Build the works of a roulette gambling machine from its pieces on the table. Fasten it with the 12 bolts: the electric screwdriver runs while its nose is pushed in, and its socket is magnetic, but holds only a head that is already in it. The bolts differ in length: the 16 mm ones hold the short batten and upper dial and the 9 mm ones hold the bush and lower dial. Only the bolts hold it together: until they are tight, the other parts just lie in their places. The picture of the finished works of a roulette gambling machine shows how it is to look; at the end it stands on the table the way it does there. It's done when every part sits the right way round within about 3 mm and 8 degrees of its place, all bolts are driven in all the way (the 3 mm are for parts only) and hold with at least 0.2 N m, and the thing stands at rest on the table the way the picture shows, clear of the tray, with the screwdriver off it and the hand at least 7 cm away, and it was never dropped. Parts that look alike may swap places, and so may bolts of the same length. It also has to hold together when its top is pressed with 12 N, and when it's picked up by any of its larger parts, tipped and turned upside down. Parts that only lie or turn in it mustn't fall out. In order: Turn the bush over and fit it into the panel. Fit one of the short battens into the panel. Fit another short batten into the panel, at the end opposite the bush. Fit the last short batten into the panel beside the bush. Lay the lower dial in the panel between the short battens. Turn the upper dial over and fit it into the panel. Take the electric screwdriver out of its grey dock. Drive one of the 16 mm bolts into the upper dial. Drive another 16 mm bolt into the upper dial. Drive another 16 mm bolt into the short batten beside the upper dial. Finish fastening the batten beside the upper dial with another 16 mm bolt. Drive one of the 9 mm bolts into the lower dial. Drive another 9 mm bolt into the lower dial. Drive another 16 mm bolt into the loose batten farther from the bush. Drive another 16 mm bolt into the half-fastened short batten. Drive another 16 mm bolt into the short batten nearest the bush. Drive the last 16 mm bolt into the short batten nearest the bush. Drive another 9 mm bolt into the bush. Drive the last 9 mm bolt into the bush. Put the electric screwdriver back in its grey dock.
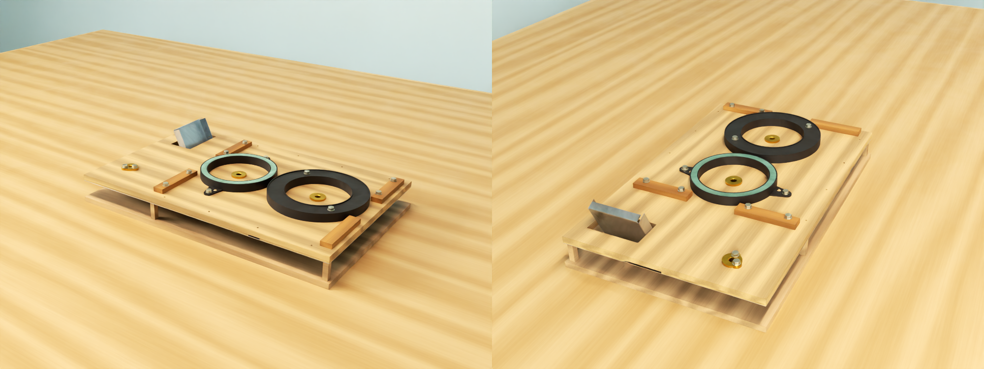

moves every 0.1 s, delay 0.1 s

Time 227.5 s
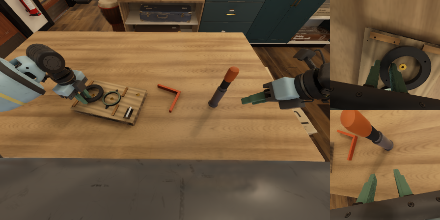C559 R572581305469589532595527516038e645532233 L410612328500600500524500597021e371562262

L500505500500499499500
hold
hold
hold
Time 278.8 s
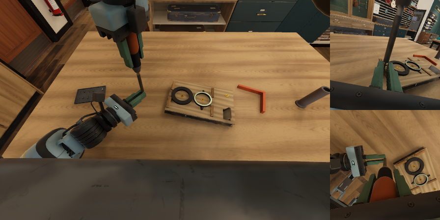C559 R478555321499600501552500585037e550502290 L479590322564509576576500435011e379598240

hold
L500501499
R500497499 L498500497
R500494499 L495500495
R500492500 L493500494
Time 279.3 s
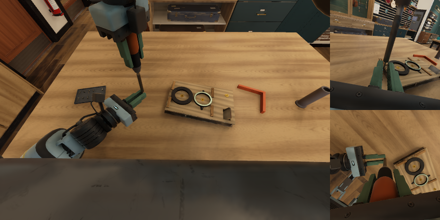C559 R479554321499600501552500585037e550501290 L478589321564509576576500435011e378597239

R500492501 L493501495499500500500
R504492504 L487502498495500501500e488487496
R510494507 L479504500490499502500
R515499511 L471508506484498503500
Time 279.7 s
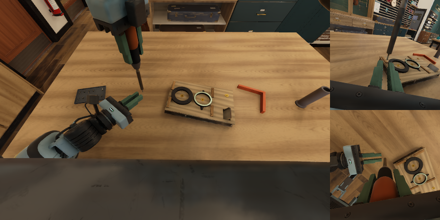C559 R480551322499600501552500585037e551500290 L473590319564513576576498436011e372591237

R518505514 L464513514478497505500
R520508515 L460514519475496506500
R520510515 L458514519475495506500
R522511515 L457514519475494506500
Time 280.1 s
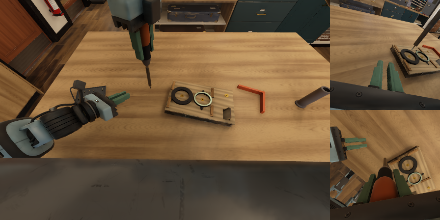C559 R488554328499600501552500585037e557503292 L457596326558542570581483443011e361569243

R524514516 L456514520474492507500
R525516517 L456514521473491508500
R525515517e517507503 L455515520473490509500
R525514517 L455515519474489510500
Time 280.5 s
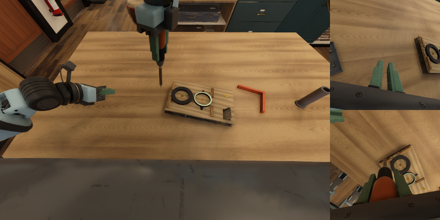C559 R498561335499600501552500585037e565507294 L437602335544572554589473463011e361562250

R526514516 L455515518475488510500
R525514516 L456515516476487511500
R523514515 L455513515477487513500
R518513513 L455512515478487513500
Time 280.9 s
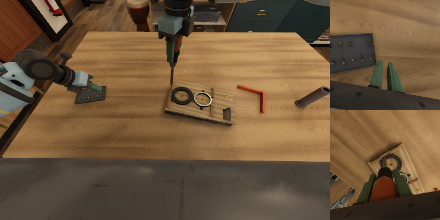C559 R509567342499600501552500585037e572512295 L417608342523593528597479489011e367562262

R513511509 L458513515481487513500
R509508506 L466514512485489512500
R506507504 L475516509489492509500
R504506502 L484517506494495506500
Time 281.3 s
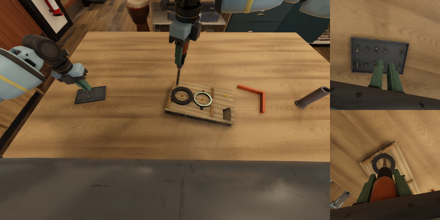C559 R515572346499600501552500585037e574514295 L401614347505600504599495510011e376562273

R502504501 L493516503497498503500
R501502500 L498512501
L499508500501500501500
R500499499500500501500 L499505500
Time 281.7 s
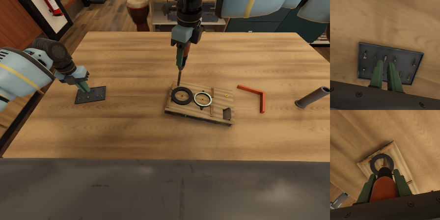C559 R516574347499600501552500585037e575515296 L398620349501600500599499513011e378564275

hold
hold
hold
hold
hold
